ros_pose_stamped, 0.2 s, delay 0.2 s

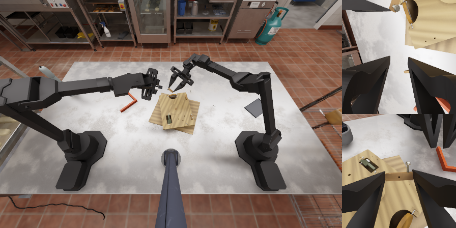R 364 -7 913, -60 62 -51, 63 76 18, 33. L 357 82 933, 58 -21 -79, -74 28 -61, 22. Head 0 60. Camera -93 0 1412, 50 0 -87, 0 -100 0
right_pose: {position: {x: 0.3644, y: -0.0071, z: 0.9133}, orientation: {x: -0.253, y: -0.831, z: -0.240, w: 0.433}}
right_gripper: {position: 0.0330}
left_pose: {position: {x: 0.3567, y: 0.0815, z: 0.9330}, orientation: {x: -0.538, y: 0.778, z: -0.262, w: 0.189}}
left_gripper: {position: 0.0224}
head: {pan: 0.001, tilt: 1.046}

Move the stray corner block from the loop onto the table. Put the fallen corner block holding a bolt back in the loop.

right_pose: {position: {x: 0.3644, y: -0.0064, z: 0.9143}, orientation: {x: -0.252, y: -0.830, z: -0.241, w: 0.435}}
right_gripper: {position: 0.0230}
left_pose: {position: {x: 0.3338, y: 0.0434, z: 0.9423}, orientation: {x: -0.427, y: 0.824, z: -0.295, w: 0.225}}
